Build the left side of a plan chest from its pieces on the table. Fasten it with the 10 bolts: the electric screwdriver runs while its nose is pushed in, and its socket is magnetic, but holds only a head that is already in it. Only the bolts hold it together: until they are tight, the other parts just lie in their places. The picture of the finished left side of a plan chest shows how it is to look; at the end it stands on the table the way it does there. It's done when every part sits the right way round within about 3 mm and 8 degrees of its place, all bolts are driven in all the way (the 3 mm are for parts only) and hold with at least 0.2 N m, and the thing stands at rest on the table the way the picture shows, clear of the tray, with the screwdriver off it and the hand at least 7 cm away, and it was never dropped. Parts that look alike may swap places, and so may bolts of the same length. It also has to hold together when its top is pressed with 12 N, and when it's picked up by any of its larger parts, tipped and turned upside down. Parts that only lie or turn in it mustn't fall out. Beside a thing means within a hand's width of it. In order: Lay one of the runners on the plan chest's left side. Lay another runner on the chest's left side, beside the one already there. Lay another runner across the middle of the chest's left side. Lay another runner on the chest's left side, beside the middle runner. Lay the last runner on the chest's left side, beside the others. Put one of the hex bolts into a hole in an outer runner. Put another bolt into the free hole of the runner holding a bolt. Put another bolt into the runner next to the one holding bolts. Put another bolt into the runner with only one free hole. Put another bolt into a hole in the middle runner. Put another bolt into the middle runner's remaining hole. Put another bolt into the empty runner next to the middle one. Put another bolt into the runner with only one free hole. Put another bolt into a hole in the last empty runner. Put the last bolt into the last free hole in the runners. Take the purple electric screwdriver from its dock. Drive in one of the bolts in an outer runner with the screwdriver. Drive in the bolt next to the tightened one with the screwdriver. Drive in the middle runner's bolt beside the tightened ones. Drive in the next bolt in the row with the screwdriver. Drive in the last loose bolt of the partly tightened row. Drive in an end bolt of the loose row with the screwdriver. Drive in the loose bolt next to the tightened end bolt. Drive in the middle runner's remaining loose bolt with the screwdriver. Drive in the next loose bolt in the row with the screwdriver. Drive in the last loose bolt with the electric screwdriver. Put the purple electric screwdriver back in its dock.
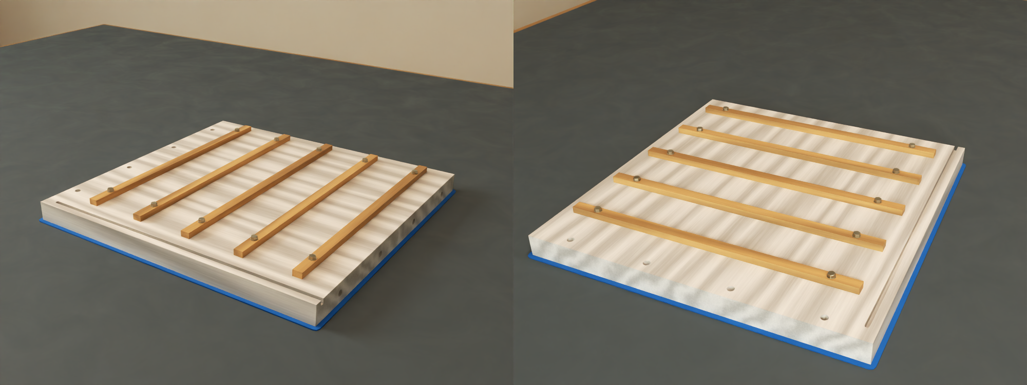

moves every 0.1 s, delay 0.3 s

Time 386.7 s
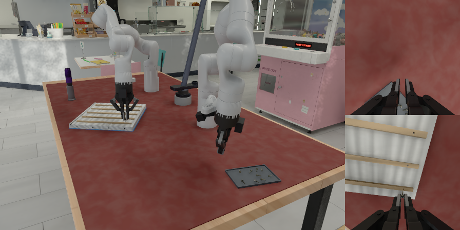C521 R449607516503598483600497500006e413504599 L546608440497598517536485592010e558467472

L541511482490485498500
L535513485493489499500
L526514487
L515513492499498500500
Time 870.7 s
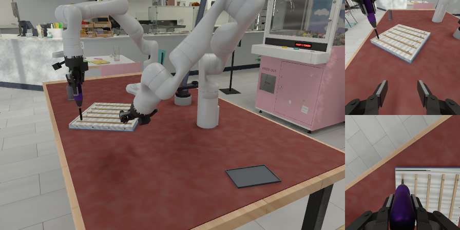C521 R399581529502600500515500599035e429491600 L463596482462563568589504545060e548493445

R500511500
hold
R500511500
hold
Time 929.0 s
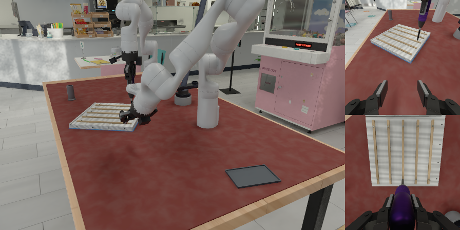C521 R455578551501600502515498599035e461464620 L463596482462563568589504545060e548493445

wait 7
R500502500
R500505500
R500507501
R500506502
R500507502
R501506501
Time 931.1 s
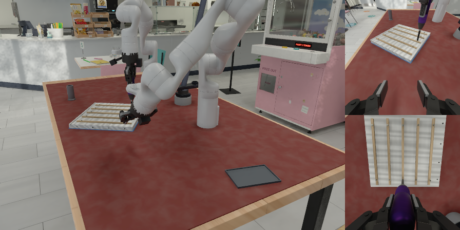C521 R455580551500600502515498599035e461464619 L463596482462563568589504545060e548493445

hold
R500507501
hold
R500507501
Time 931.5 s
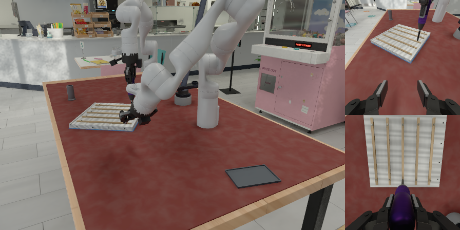C521 R455581551500600502515498599035e461465619 L463596482462563568589504545060e548493445

hold
hold
R500507500
R500508500
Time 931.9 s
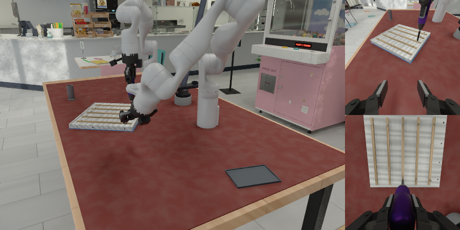C521 R455581551500600502515498599035e461465619 L463596482462563568589504545060e548493445

hold
hold
hold
hold
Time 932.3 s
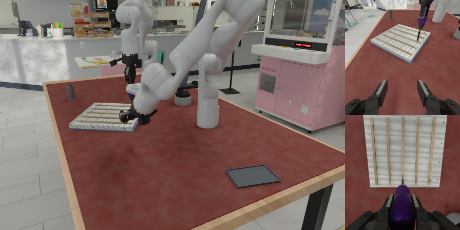C521 R455581551500600502515498599035e461465619 L463596482462563568589504545060e548493445

hold
hold
hold
R500507501
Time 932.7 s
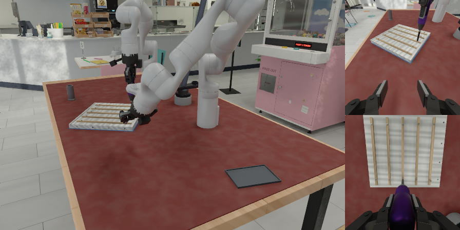C521 R455581551500600502515498599035e461465619 L463596482462563568589504545060e548493445

hold
hold
hold
R500507501
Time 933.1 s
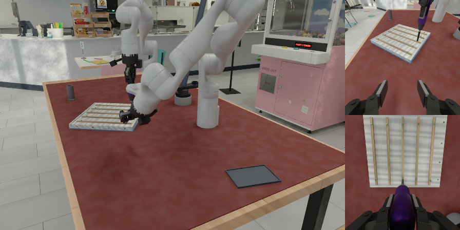C521 R455581551500600502515498599035e461465619 L463596482462563568589504545060e548493445

hold
hold
R500507500
hold
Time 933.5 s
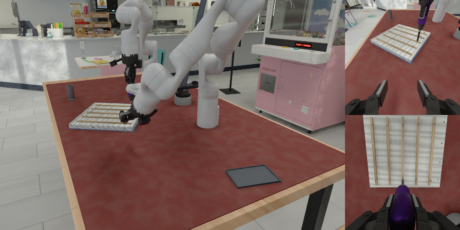C521 R455581551501600502515498599035e461465619 L463596482462563568589504545060e548493445

R500508501
R500507501
hold
hold
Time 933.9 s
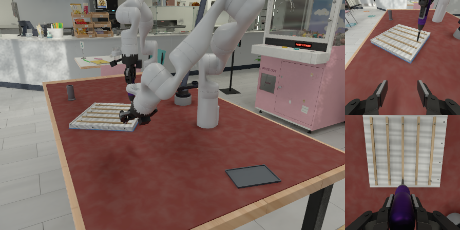C521 R455582551501600502515498599035e461465618 L463596482462563568589504545060e548493445

R500507501
hold
hold
hold
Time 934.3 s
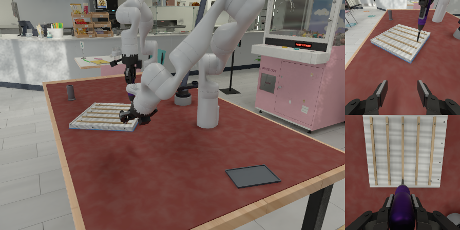C521 R455582551501600502514498599035e461465619 L463596482462563568589504545060e548493445

hold
hold
hold
hold
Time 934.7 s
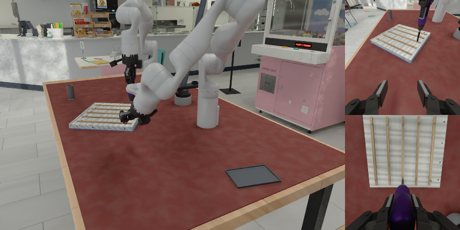C521 R455582551501600502515498599035e461465619 L463596482462563568589504545060e548493445

hold
hold
hold
hold
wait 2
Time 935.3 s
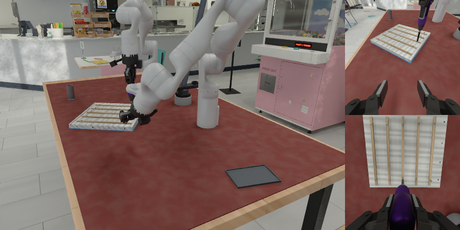C521 R455582551501600502515498599035e461465619 L463596482462563568589504545060e548493445

hold
R500504500
R501500500
R501497500
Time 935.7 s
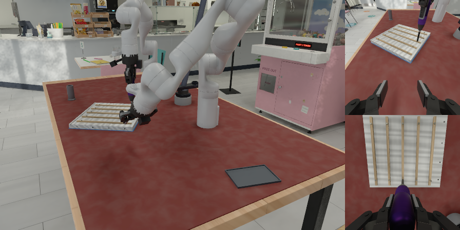C521 R455582551501600502515498599035e461465619 L463596482462563568589504545060e548493445

R501497501
R500496501
R500493500
R499490499
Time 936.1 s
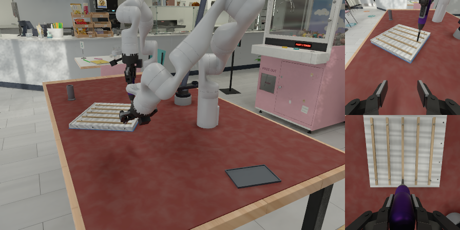C521 R455581551500600502515498599035e461465619 L463596482462563568589504545060e548493445

R499489499
R499491501
R500492504
R503492514
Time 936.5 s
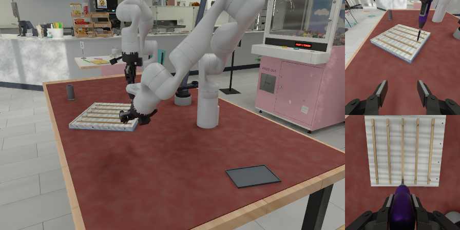C521 R455578551500600502515498599035e461464620 L463596482462563568589504545060e548493445

R505493525
R507494529499500500500
R507497529
R506500520
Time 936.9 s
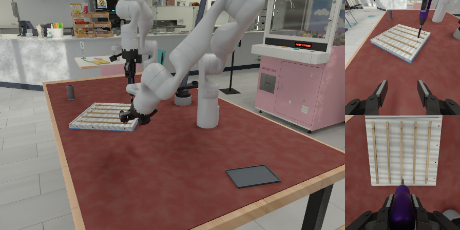C521 R456575555501600502515498599035e462460626 L463596482462563568589504545060e548493445

R504501510
hold
R501500501
hold
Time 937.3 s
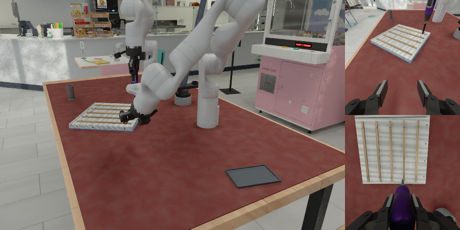C521 R458575565500600501515499599035e463456633 L463596482462563568589504545060e548493445

hold
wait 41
R498500499
R496501499
R494502499500500499500
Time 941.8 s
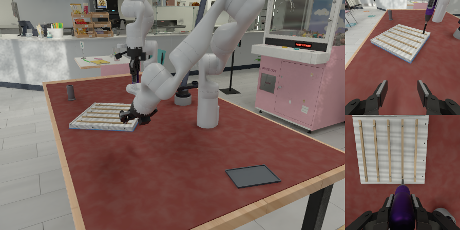C521 R459575566501600501515499599035e463456633 L463596482462563568589504545060e548493445

R494503499
R496504499
R497504500
R498503500
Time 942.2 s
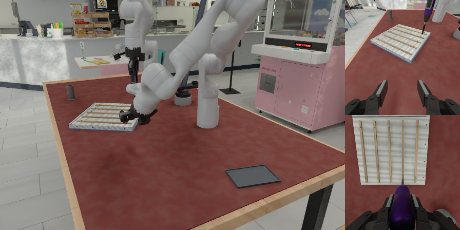C521 R457576565501600501515499599035e462457632 L463596482462563568589504545060e548493445

R499502500
hold
hold
hold
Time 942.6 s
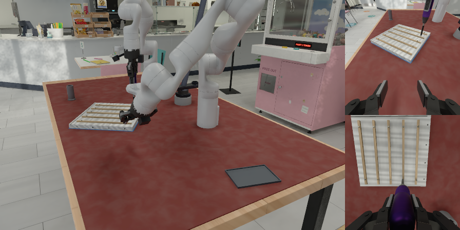C521 R456578565501600501515499599035e461457631 L463596482462563568589504545060e548493445

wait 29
R499499499500500499500
R499499499501500499500
hold
hold
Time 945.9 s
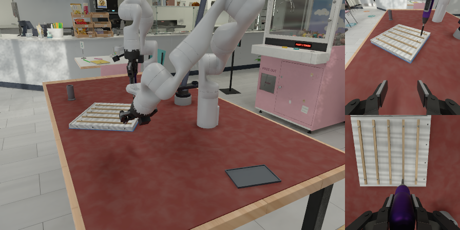C521 R456578565502600501515499599035e461457631 L463596482462563568589504545060e548493445

hold
hold
hold
hold
hold
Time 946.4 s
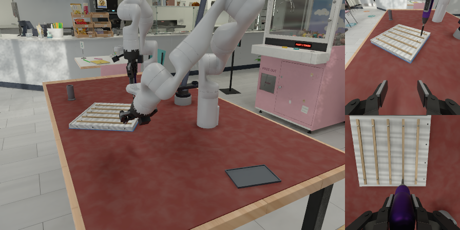C521 R456578565502600502515498599035e461458630 L463596482462563568589504545060e548493445

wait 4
R500500500
R500501500
R500502500
R500502500
hold
hold
R500499501
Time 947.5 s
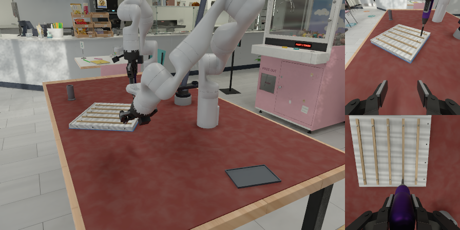C521 R456579565502600502515497599035e461458630 L463596482462563568589504545060e548493445

R501498501
R501498501
hold
hold
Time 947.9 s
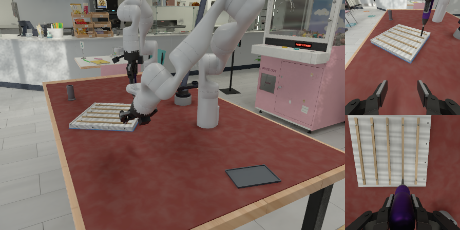C521 R456579565503600502515498599035e461458630 L463596482462563568589504545060e548493445

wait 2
R501500500
R501502500
R500505500
R500506501
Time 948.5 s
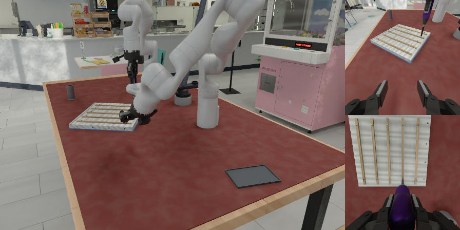C521 R456579565502600502515498599035e461458630 L463596482462563568589504545060e548493445

R500507501
R500506501
R500506501
R500507501
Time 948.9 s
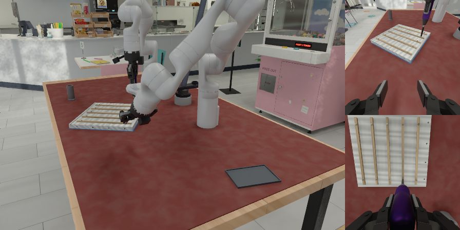C521 R456580565502600502515498599035e461458630 L463596482462563568589504545060e548493445

hold
hold
R500507501
hold
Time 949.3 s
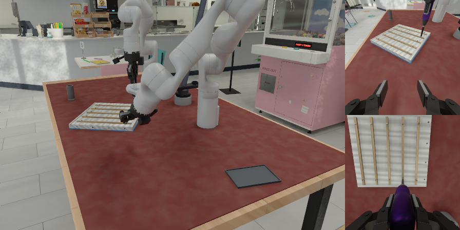C521 R456581565502600502515498599035e461458629 L463596482462563568589504545060e548493445

hold
R500507501
hold
R500507501
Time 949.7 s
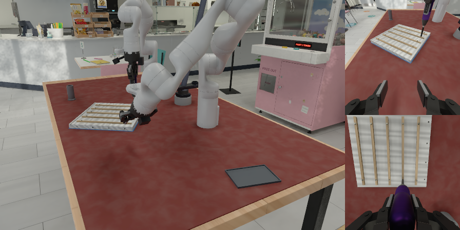C521 R456581565502600502515498599035e461458629 L463596482462563568589504545060e548493445

hold
R500508501
hold
hold
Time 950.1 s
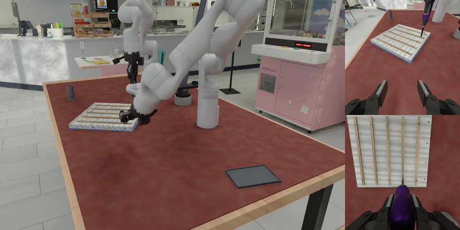C521 R456581565502600502515497599035e461458629 L463596482462563568589504545060e548493445

hold
hold
hold
hold
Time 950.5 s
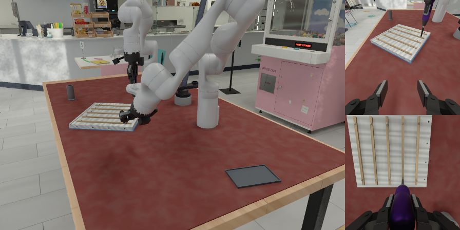C521 R456581565502600502515497599035e461458629 L463596482462563568589504545060e548493445

hold
hold
R500507501
hold
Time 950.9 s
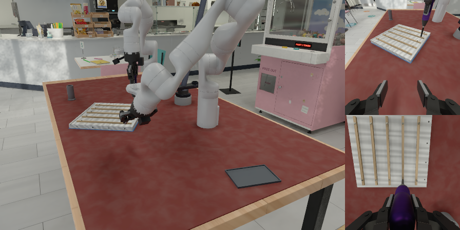C521 R456581565502600502515497599035e461459629 L463596482462563568589504545060e548493445

R500507501
hold
R500507501
hold
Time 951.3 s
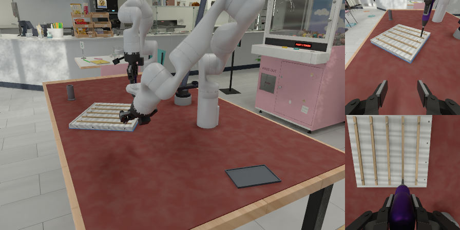C521 R456581565502600502515498599035e461459629 L463596482462563568589504545060e548493445

R500507501
hold
R500508501
hold
